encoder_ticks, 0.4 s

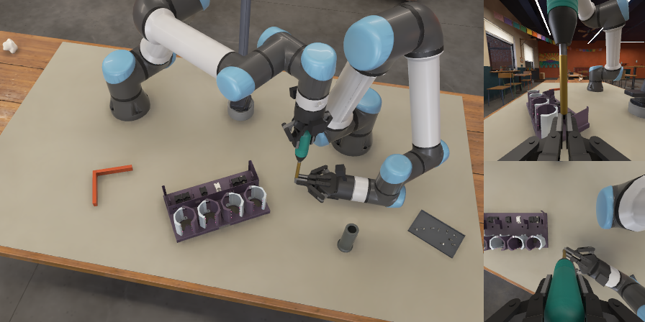R joints 55 32 50 83 90 24, 361 243 1091, -1 0 -100, -51 86 0, 36. L joints -41 13 139 61 41 -1, 359 263 892, 0 -100 1, -100 0 0, 4. Camera 1122 219 2011, -58 -11 -81, -19 98 0
2673,2416,2622,2988,3069,2322,36,1581,2200,3626,2744,2515,2041,4

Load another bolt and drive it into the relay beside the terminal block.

2675,2417,2618,2984,3072,1946,26,1581,2200,3626,2744,2515,2040,7
